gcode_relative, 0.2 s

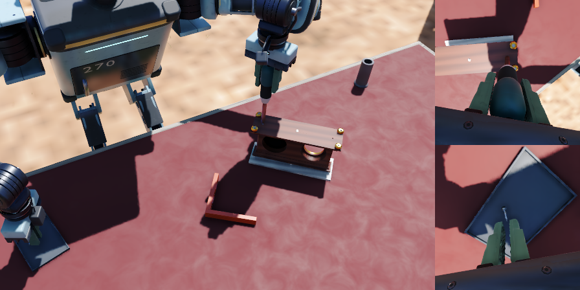R 494 -347 796, 0 0 -100, -90 44 0, 9. L 476 284 1027, 2 -1 -100, -86 -50 -1, 34. Base. Camera 1166 -195 1727, -60 30 -74, 44 90 0

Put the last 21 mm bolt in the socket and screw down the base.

T1 G91 G1 X0.0 Y0.0 Z0.0 A0.0 B0.0 C0.0 S9.3
T2 G91 G1 X0.0 Y0.0 Z0.0 A0.0 B0.0 C0.0 S0.0
